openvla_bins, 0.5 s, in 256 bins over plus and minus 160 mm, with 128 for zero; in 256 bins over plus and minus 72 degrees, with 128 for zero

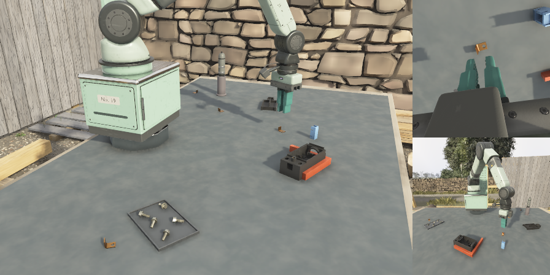R 265 -100 1208, 1 92 39, 59 31 -75, 14. Camera 476, -1 -92 -40

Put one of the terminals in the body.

127 141 141 128 119 124 38
